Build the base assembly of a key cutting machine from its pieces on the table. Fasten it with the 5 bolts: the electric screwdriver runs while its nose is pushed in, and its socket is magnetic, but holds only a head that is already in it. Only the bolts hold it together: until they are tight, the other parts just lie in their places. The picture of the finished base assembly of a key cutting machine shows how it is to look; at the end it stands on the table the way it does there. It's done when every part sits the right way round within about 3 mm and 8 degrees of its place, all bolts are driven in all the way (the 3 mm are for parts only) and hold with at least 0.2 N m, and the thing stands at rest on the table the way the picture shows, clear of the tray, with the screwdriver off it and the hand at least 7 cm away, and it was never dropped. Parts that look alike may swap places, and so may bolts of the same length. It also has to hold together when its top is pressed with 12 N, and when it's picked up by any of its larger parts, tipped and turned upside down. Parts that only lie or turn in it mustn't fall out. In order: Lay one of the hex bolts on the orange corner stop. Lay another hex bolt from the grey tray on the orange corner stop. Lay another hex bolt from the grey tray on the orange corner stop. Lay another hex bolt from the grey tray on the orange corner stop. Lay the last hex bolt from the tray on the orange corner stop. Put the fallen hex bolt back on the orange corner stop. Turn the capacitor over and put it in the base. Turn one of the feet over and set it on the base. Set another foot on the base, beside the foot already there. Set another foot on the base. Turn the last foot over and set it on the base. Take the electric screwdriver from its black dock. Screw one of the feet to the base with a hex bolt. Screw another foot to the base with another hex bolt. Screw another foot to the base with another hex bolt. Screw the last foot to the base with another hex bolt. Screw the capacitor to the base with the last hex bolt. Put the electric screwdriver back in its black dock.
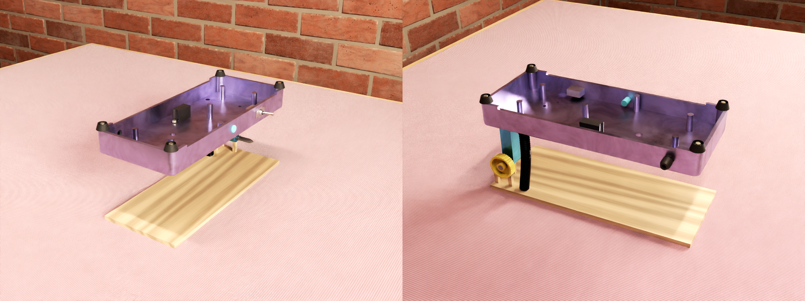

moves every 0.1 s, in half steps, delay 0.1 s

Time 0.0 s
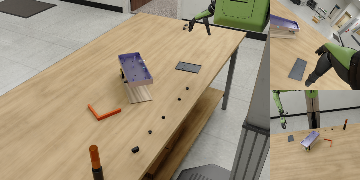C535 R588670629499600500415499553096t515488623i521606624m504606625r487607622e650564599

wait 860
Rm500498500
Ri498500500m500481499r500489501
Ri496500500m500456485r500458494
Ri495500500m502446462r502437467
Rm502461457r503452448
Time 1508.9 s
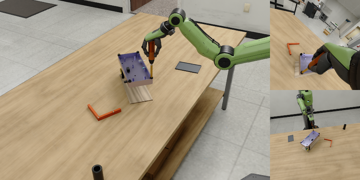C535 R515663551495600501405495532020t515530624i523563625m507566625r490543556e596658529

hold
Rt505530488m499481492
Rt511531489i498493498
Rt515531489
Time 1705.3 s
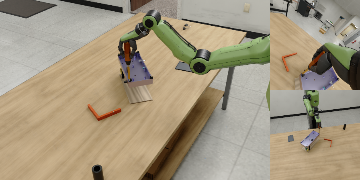C535 R486659543492600501410492543020t515530624i523564625m506566625r490543556e567656517

R503498503
hold
R504498501
Rt502529488
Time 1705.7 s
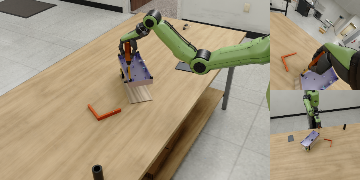C535 R486659544492600501410492544020t515530624i523564625m506566625r490543556e567656518

hold
hold
hold
hold
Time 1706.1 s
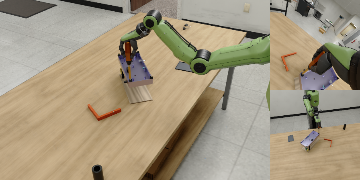C535 R487660544492600501410492544020t515530624i523564625m506567625r490543556e567656518

Rm500482491
hold
hold
Rm499482492
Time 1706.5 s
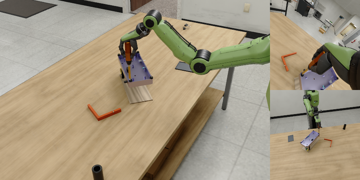C535 R487659544492600501410492544020t515530624i523563625m507567625r490543556e567656518

hold
hold
hold
hold
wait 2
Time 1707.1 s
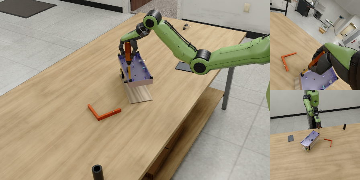C535 R487659544492600501410492544020t515530624i523563625m507567625r490543556e567656518

hold
hold
hold
hold
hold
hold
Rt503530488
Ri498489496
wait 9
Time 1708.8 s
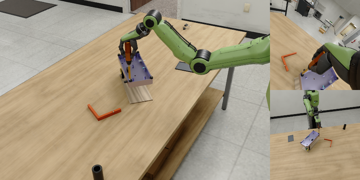C535 R487659544492600501410492544020t515530624i523564625m507567625r490543556e567656518

hold
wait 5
Ri498489497
hold
hold
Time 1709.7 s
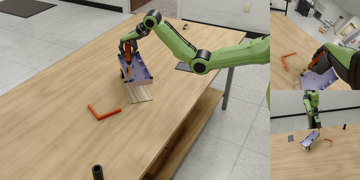C535 R487659544492600501410492544021t515530624i523564625m507567625r490543556e567656518

hold
hold
Rt504530488
hold
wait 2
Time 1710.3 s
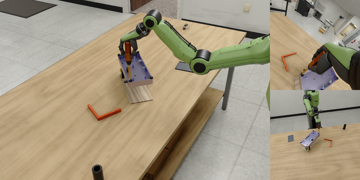C535 R487659544492600501410492544021t516530624i523564625m507567625r490543556e567656518

hold
hold
Rt502529488
hold
hold
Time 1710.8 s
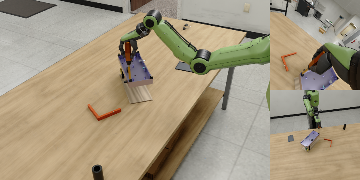C535 R487659544492600501410492544021t516530624i523564625m507567625r490543556e567656518

hold
hold
hold
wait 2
Rm498482491
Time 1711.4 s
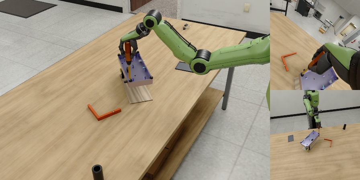C535 R487659544492600501410492544021t515530624i523564625m507567625r490543556e567656518

Ri499489496
hold
hold
hold
hold
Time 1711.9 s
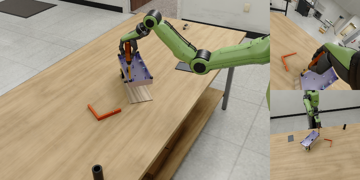C535 R487659544492600501410492544020t515530624i524564625m505566625r490543556e567656518

hold
hold
Rt501529488
hold
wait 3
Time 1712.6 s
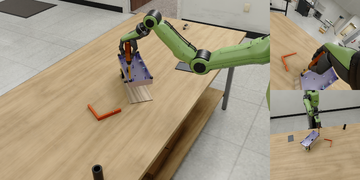C535 R487659544492600501410492544020t515530624i524563625m505566625r490543556e567656518

R502496501
R504496500
R504496500500502500500
R504498500
hold
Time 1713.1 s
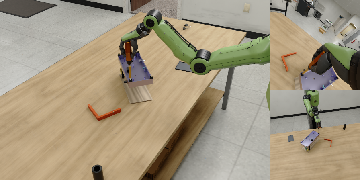C535 R487659544492600501411492544020t515530624i524563625m505566625r490543556e568657518

R503498499
R501498496
R501498496
R501498496
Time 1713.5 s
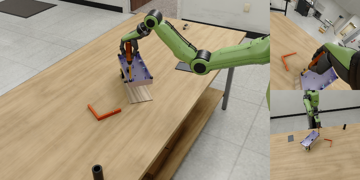C535 R487659544492600501411492544020t515530624i524563625m505566625r490543556e568657518

R501498496500500500500
hold
R503498499
hold
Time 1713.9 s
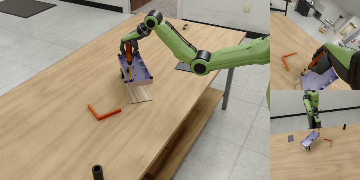C535 R487659543492600501411492544020t515530624i524563625m505566625r490543556e568657518

Rt501529488
hold
hold
hold
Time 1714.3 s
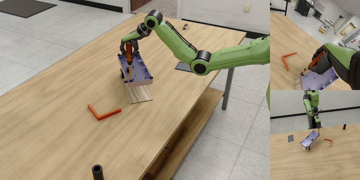C535 R488660543492600501411492544020t514530624i524563625m505566625r490543556e568657518

hold
hold
hold
hold
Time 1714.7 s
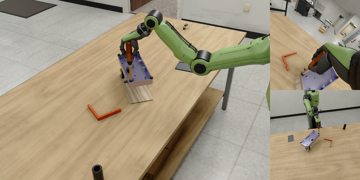C535 R488660543492600501411493544020t514530624i524563625m505566625r490543556e568657518

hold
hold
hold
hold
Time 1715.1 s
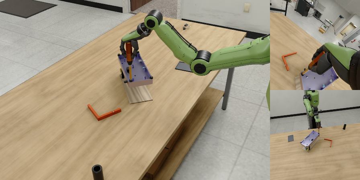C535 R488660543492600501411492544020t514530624i524563625m505566625r490543556e568657518

hold
hold
hold
hold
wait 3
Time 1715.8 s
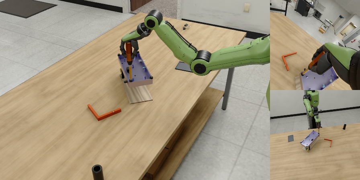C535 R488660543492600501411493544020t514530624i524563625m505566625r490543556e568657518

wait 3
Ri498489496
hold
hold
Ri498489497m501482492
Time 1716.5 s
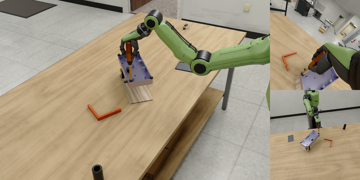C535 R488660543492600501411492544020t514530624i524563625m505566625r490543556e568657518

hold
hold
Rm499482492
Ri498489496
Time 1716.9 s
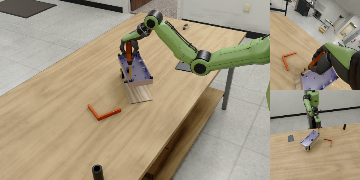C535 R488660543492600501411493544020t514530624i523563625m507567625r490543556e568657518

hold
hold
Rt503530488
hold
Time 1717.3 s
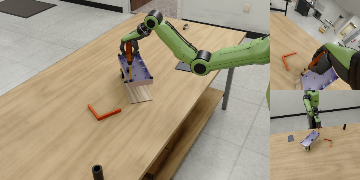C535 R488660543492600501411493544020t514530624i523563625m507567625r490543556e568657518

hold
hold
hold
Rt504530488
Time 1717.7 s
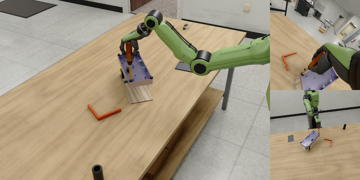C535 R488660543492600501411493544020t514530624i523563625m507567625r490543556e568657518

hold
hold
hold
hold
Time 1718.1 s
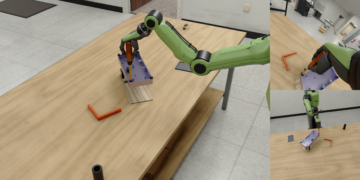C535 R488660543492600501411493544020t514530624i523563625m507567625r490543556e568657518

hold
hold
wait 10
Rt504530488
hold
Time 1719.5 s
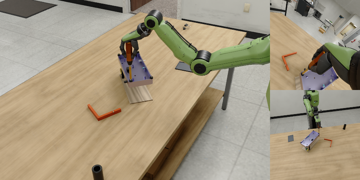C535 R488660543492600501411493544020t515530624i523563625m507567625r490543556e568657518

hold
hold
hold
hold
hold
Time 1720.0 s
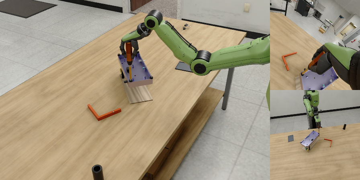C535 R488660543492600501411493544020t515530624i523564625m507567625r490543556e568657518

hold
hold
hold
hold
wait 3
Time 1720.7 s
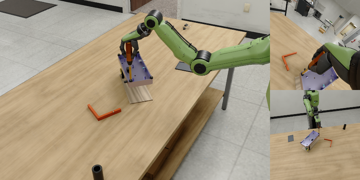C535 R488660543492600501411493544020t515530624i523564625m507567625r490543556e568657518

hold
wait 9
R501498498
R500496496502498501500
Rt502530488
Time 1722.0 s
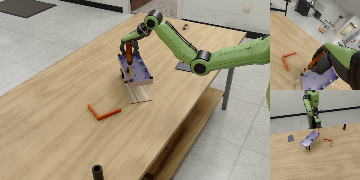C535 R488660543492600501411493544020t515530624i523564625m507567625r490543556e568657518

R500496496
hold
R499496497500500500500i499489497m499482491
hold
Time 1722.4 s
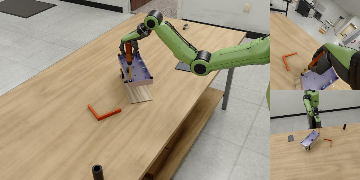C535 R487659542492600501410492543020t515530624i523564625m507567625r490543556e568657517

R499498497t503530488
hold
hold
hold
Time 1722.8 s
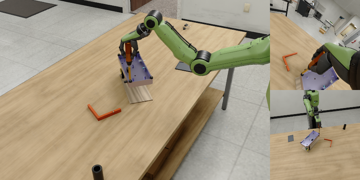C535 R487659542492600501410492543020t515530624i525563625m508567625r490543556e568657517

hold
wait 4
Rt504530488
hold
Rm498482491
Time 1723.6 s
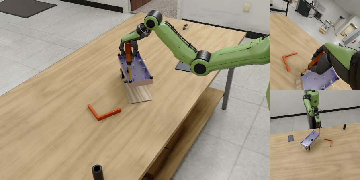C535 R487659542492600501410492543020t515530624i525563625m508567625r490543556e568657517

hold
hold
hold
Rt502530488
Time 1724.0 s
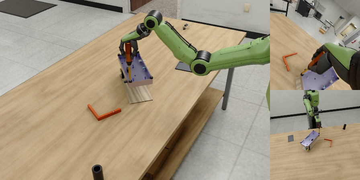C535 R487659542492600501410492543020t516530624i525563625m507566625r490543556e568657517

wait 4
Rm499482492
hold
hold
hold
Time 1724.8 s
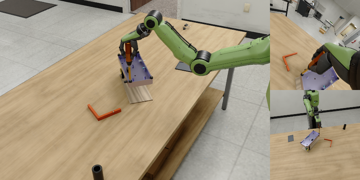C535 R487659542492600501410492543020t516530624i525563625m507566625r490543556e568657517

hold
hold
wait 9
Rt501530488
hold
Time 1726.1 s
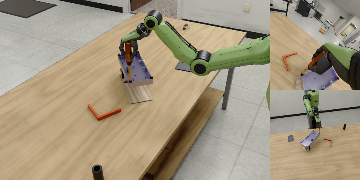C535 R487659542492600501410492543020t516530624i525563625m507566625r490543556e568657517

hold
hold
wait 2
Rt503530488
hold
